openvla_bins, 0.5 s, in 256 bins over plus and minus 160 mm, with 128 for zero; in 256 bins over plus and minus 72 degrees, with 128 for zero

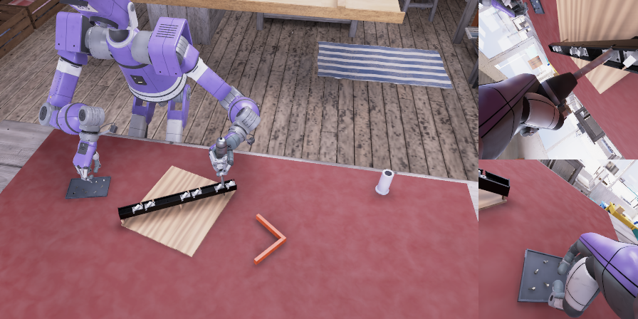R -534 59 1433, 2 70 71, -33 67 -66, 4, tips 17 33 107, 18 61 108, 6 43 74, -10 40 66. L -51 47 1252, 10 82 -56, 98 -17 -6, 0, tips 36 -65 102, 20 -35 72, 5 -34 70, -9 -30 66. Base. Camera 1082, -1 -72 -70

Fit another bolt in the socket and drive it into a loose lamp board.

128 128 128 128 128 128 11 128 128 128 128 128 128 128 128 128 128 128 128 126 130 128 128 128 128 0 128 128 128 128 128 128 128 128 128 128 128 128 128 128 128
